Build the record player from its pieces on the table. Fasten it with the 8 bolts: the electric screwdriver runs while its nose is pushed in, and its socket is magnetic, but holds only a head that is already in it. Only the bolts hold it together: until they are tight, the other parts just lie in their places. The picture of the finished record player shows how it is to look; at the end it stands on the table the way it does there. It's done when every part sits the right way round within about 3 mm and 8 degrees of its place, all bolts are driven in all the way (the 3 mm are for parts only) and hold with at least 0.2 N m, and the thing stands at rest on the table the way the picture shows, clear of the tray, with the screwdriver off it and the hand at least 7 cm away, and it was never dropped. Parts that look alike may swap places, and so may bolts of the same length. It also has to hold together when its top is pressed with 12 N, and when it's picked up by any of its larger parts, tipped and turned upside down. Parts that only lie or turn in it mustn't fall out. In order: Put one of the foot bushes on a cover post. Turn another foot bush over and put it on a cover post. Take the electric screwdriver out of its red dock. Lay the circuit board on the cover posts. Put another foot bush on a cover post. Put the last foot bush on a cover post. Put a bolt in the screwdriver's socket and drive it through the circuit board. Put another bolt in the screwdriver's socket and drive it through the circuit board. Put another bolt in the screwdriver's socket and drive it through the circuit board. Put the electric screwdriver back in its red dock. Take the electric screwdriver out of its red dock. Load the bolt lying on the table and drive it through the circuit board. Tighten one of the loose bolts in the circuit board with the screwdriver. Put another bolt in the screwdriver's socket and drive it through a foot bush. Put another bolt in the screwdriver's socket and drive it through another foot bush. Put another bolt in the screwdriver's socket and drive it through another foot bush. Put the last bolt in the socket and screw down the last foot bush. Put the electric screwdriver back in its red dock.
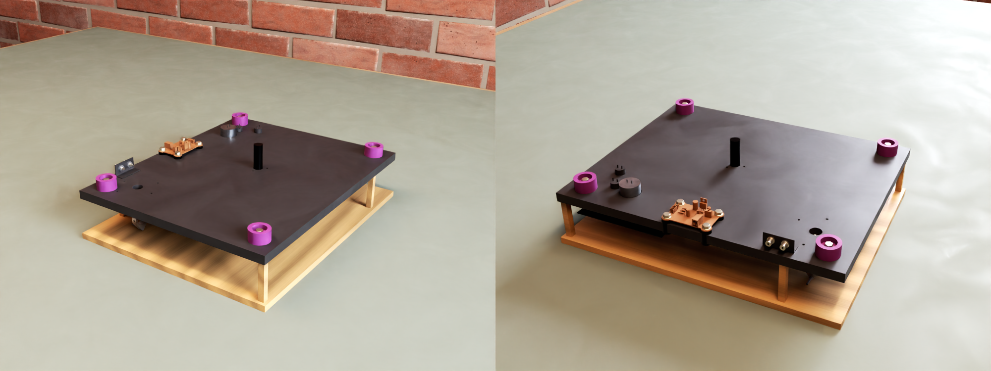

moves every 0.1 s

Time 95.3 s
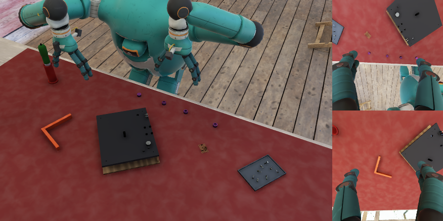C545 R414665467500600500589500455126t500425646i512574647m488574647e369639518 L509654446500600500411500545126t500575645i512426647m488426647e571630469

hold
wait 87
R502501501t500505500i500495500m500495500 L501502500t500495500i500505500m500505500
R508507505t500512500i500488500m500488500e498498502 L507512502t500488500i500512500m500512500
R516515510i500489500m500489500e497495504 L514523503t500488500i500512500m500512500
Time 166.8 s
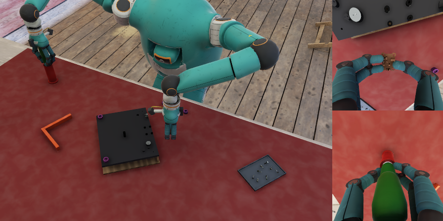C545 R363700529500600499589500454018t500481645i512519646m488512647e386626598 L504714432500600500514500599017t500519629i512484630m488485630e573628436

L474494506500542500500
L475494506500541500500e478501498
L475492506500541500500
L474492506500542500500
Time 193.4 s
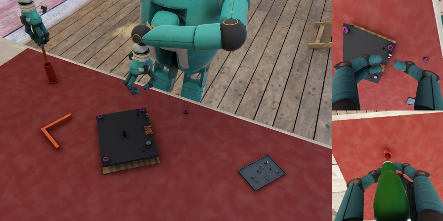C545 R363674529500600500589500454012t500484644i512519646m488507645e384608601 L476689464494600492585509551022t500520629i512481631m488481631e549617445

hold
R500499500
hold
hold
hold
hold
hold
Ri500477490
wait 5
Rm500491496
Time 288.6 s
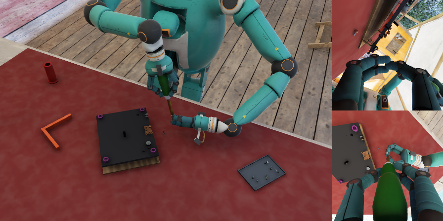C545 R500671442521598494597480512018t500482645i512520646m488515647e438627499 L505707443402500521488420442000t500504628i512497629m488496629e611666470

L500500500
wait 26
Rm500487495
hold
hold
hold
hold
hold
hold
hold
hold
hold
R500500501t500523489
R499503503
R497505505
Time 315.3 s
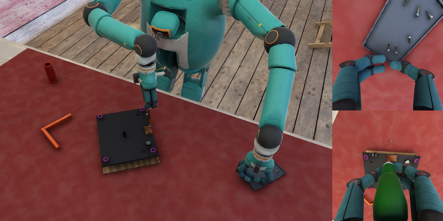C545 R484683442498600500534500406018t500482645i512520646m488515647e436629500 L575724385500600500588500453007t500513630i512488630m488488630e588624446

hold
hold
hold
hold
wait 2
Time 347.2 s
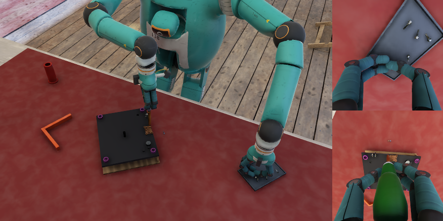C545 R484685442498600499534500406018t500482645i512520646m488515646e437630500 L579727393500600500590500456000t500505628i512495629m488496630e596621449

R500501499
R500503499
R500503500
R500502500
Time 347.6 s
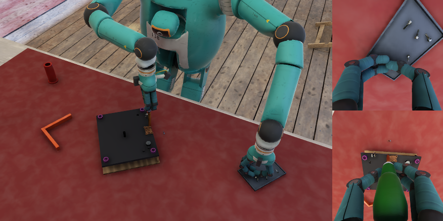C545 R484686442498600499534500406018t500482645i512520646m488515646e437630500 L579727393500600500590500456000t500505628i512495629m488496630e596621449

hold
hold
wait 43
L499500501500501501500
R500503500 L492498506501508506500
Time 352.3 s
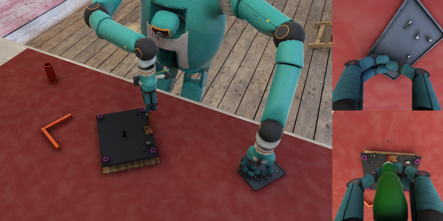C545 R484686442498600499534500406018t500482645i512520646m488514646e437630500 L579727394499600500589500455000t500505628i512495629m488496630e596621449

R500505501 L484495512501516511500
L476493518501523516500
L469491521499529521500
L466490523497531523500
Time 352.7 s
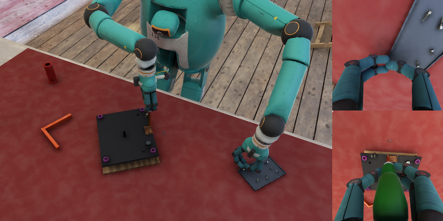C545 R484687442498600499534499406018t500482645i512520646m488514646e437631500 L568724401477597505567519428000t500505628i512495630m488496630e604621452

L465490523494530524500
R500504500 L464491524492529525500
L465491524490528526500
L465490524487527526500
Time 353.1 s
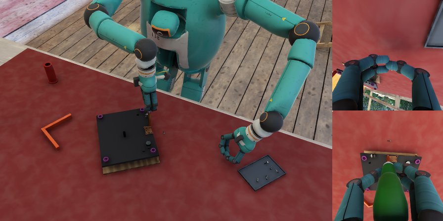C545 R484687442499600499534499406018t500482645i512520646m488514646e437631500 L552720412446584511520526405000t500505628i512495630m488496630e612625457

R500503501 L465490524484526526500
L464491524482523527500
L464492524481521528500
L466493523479519528500i500502500
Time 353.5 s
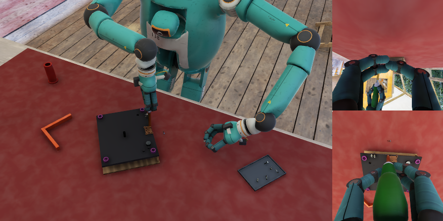C545 R484687442499600499534499406018t500482645i512520646m488514646e437631500 L535715423422560516479499402000t500504628i512495630m488496630e617635461

R500503500 L465493523477517528500e502532508
L464493524476514528500
L464493524475512528500
L464493524474509528500
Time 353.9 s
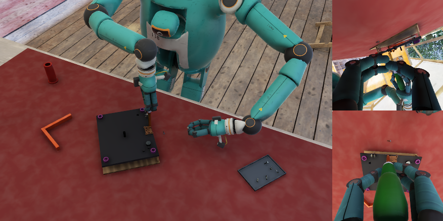C545 R484687442499600499534499406018t500482645i512520646m488514646e437631500 L519711434406529520468454417000t500504628i512495630m488496630e617651466

L465493523474506527500m500502500
Ri500478490 L471493520478504523500
L477494514483502518500
L487497507491500510500
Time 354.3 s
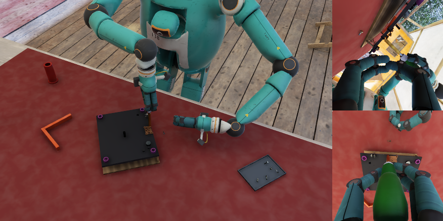C545 R484687442498600499534499406018t500483645i512521646m488514646e437631500 L506707442402502521486421440000t500504628i512495630m488497630e612668472

hold
Li500502499
L500501500500500500500
hold
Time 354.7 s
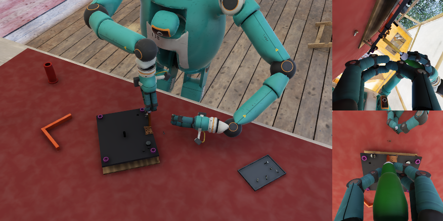C545 R484687442498600499534500406018t500483645i512521646m488514646e437631500 L505707443402500520488420442000t500504628i512496630m488497630e612670473

L500500500
hold
L500500500
hold
hold
hold
hold
hold
Ri500478491
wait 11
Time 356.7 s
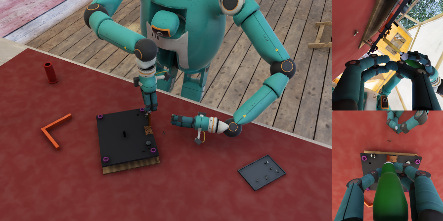C545 R484687442498600499534500406018t500483645i512521646m488514646e437631500 L505707443402500520488420442000t500504628i512496630m488497630e612670473

hold
hold
hold
hold
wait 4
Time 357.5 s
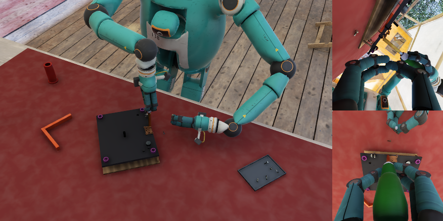C545 R484687442498600499534500406018t500483645i512521646m488514646e437631500 L505707443402500520488420442000t500504628i512496630m488497630e612670473

hold
hold
hold
hold
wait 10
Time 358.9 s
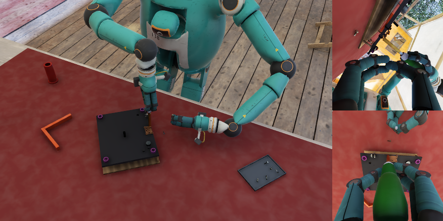C545 R484687442498600499534500406018t500483645i512521646m488514646e437631500 L505707443402500520488420442000t500504628i512496630m488497630e612670473

hold
hold
hold
hold
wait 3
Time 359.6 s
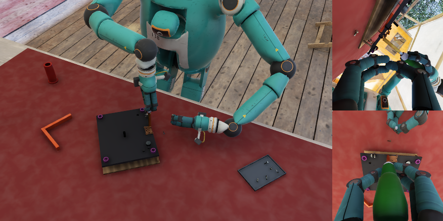C545 R484687442498600499534500406018t500483645i512521646m488514646e437631500 L505707443402500520488420442000t500504628i512496630m488497630e612670473

hold
hold
hold
hold
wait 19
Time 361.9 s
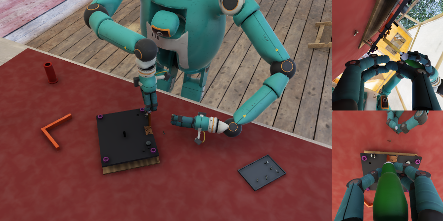C545 R484687442498600499534500406018t500483645i512521646m488514646e437631500 L505707443402500520488420442000t500504628i512496630m488497630e612670473

hold
hold
hold
hold
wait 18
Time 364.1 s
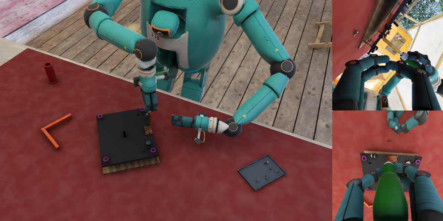C545 R484687442498600499534500406018t500483645i512521646m488514646e437631500 L505707443402500520488420442000t500504628i512496630m488497630e612670473

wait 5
R500502500
R500501500500499500500
R501500499500494500500i500478492
R500498499500490500500
hold
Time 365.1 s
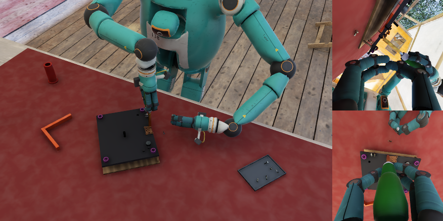C545 R484687442498600499542500409018t500483645i512521646m488514646e437631500 L505707443402500520488420442000t500504628i512496630m488497630e612670473

R500498500500502500500i500478491
R501495500
R501492500
R500493500
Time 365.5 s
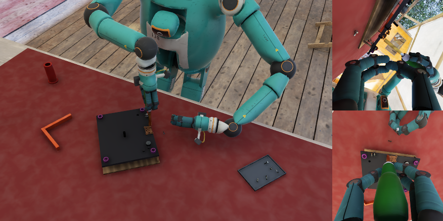C545 R484685442498600499540500408018t500483645i512521646m488514646e437630500 L505707443402500520488420442000t500504628i512496630m488497630e612669473

hold
R500499500
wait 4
R500500500
hold
hold
hold
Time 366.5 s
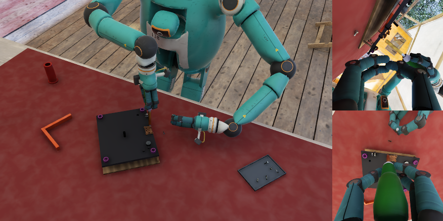C545 R484684442498600499540500408018t500483645i512521646m488514646e437630500 L505707443402500520488420442000t500504628i512496630m488497630e612670473

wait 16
R500498500
R500495500e499494500
R502489501500501499500
R506481502500501497500
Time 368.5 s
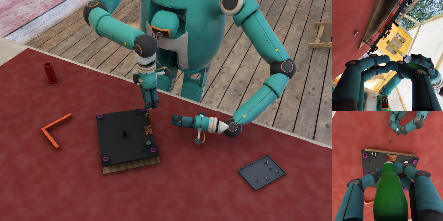C545 R484682442499600499540500408018t500483645i512521646m488514646e437628500 L505707443402500520488420442000t500504628i512496630m488497630e612670473

R515473503499500493500
R524469504498500489500
R526474505497500489500
R522485505498500490500
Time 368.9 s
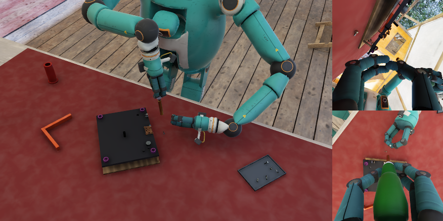C545 R493671443512599496539491408018t500483645i512521646m488514646e436625500 L505707443402500520488420442000t500504628i512496630m488497630e612670473

R514497504499500493500
R506504501
R501505500
hold
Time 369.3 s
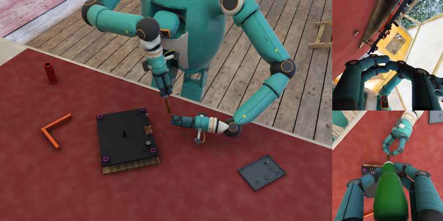C545 R497671444518598495538488408018t500483645i512521646m488514646e435627500 L505707443402500520488420442000t500504628i512496630m488497630e612670473

hold
hold
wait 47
R502502500
R503504501
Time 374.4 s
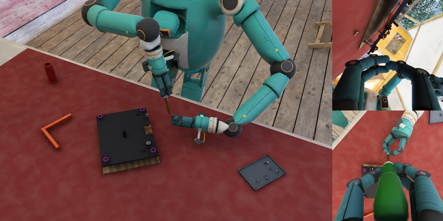C545 R498672444518598495538488408018t500483645i512521646m488514646e435627500 L505707443402500520488420442000t500504628i512496630m488497630e612670473

R504506501
R505506501
R504505501
R502504501
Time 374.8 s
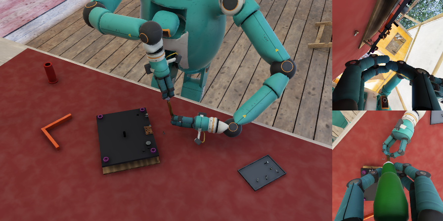C545 R499674445518598495538488408018t500483645i512521646m488514646e436629500 L505707443402500520488420442000t500504628i512496630m488497630e612670473

hold
Lm500501499
hold
hold
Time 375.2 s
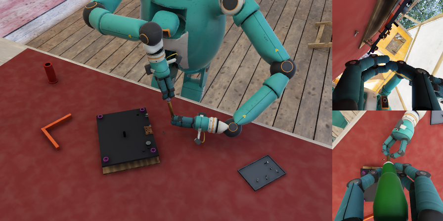C545 R499675445519598495538488408018t500483645i512521646m488514646e436629500 L505707443402500520488420442000t500504628i512496630m488496631e612670473

hold
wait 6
R501499500
R502500500
R504500499500500502500
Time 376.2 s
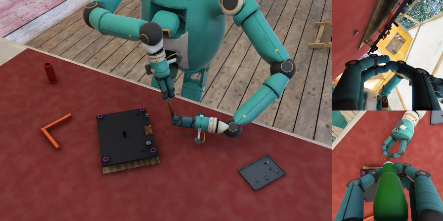C545 R500675445519598495538488408018t500483645i512521646m488514646e437629500 L505707443402500520488420442000t500504628i512496630m488496630e612670473

R507498498501501506500
R510497497502500509500
R512497497503495511500
R512498496502487511500
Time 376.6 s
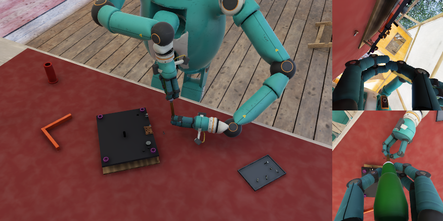C545 R503674444507600499542496409018t500483645i512521646m488514646e447625497 L505707443402500520488420442000t500504628i512496630m488496630e612670473

R510499497501475509500
R507499498500463506500e520490498
R503499498500456503500
R500499498501452500500 Lt500498499
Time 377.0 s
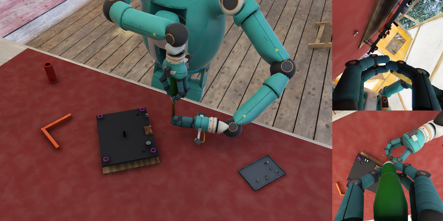C545 R507674442497600500581502442018t500483645i512521646m488514646e456621496 L505707443402500520488420442000t500504628i512496630m488496630e612670473

R500501498501450499500 Lm500502498
R501501498501450499500
R501500499501450499500 Lt500499500m500502499
R502500500501450499500e500497499
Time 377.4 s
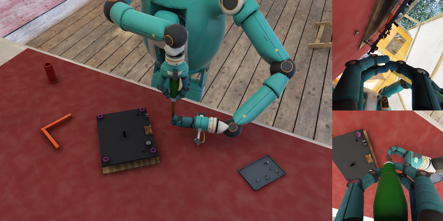C545 R507674442500600501599500514018t500483645i512521646m488514646e457622496 L505707443402500520488420442000t500504628i512496630m488496631e612670473

R502500500501449499500
R501500500500457499500
R501498500500480500500
R500499500500500501500
